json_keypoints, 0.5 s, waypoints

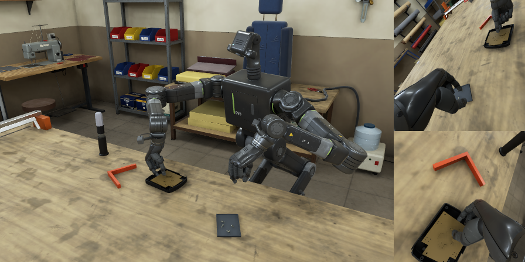R 545 -88 31, -11 48 -87, 17 -85 -49, 13, tips 15 27 124, 15 67 126, 7 43 74, -10 40 66, -22 39 60. L 471 288 135, 0 0 -100, -88 48 0, 10, tips 15 -29 125, 15 -65 125, 7 -44 74, -10 -40 66, -21 -39 60. Base. Camera 1239 922 734, -62 -69 -39, -74 67 -2
{"right": {"points": [558.5, -145.2, 135.2, 542.4, -73.6, 38.9, 547.9, -101.7, 22.6], "thumb": [15.2, 27.2, 124.3], "index": [14.9, 66.9, 125.6], "middle": [6.6, 43.4, 73.6], "ring": [-10.3, 40.1, 66.2], "little": [-21.7, 38.9, 59.6]}, "left": {"points": [471.1, 288.1, 255.5, 458.1, 294.9, 135.5, 484.3, 280.8, 135.5], "thumb": [15.2, -29.4, 124.6], "index": [15.5, -64.6, 125.1], "middle": [6.5, -43.9, 74.2], "ring": [-9.9, -40.3, 65.8], "little": [-20.9, -38.7, 59.9]}, "base": [0.0, 0.0, 0.000]}

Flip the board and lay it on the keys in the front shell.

{"right": {"points": [559.6, -150.6, 143.7, 543.6, -79.1, 47.3, 549.0, -107.0, 31.2], "thumb": [15.0, 27.4, 124.2], "index": [14.9, 66.4, 125.1], "middle": [6.5, 43.6, 73.1], "little": [-21.5, 39.0, 59.7]}, "left": {"points": [470.9, 289.6, 255.3, 458.2, 295.0, 135.2, 484.4, 280.8, 135.5], "thumb": [15.1, -29.1, 124.4], "index": [15.3, -65.0, 125.8], "middle": [6.5, -43.4, 73.8], "ring": [-9.9, -40.4, 65.6], "little": [-21.4, -39.7, 58.5]}, "base": [-0.1, 0.4, 0.000]}
